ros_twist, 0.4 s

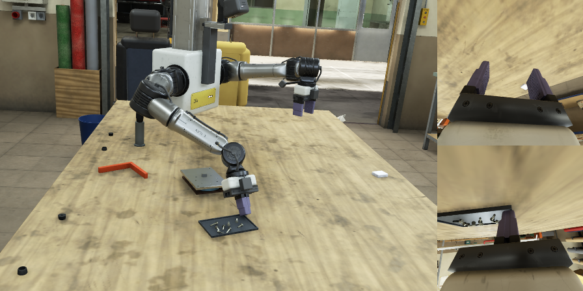R 595 -581 25, 45 -30 -84, 53 85 -2, 0. L 556 -21 224, 0 -1 -100, 21 98 -1, 72. Base. Camera 1115 -1735 633, -45 84 -31, 87 49 6

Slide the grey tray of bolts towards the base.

right_twist: {linear: {x: 0.015, y: 0.131, z: 0.000}, angular: {x: 0.09, y: 0.16, z: 0.17}}
right_gripper: {position: 0.000}
left_twist: {linear: {x: 0.001, y: 0.001, z: 0.000}, angular: {x: 0.00, y: 0.00, z: 0.00}}
left_gripper: {position: 0.072}
cmd_vel: {linear: {x: 0.000, y: 0.000}, angular: {z: 0.000}}
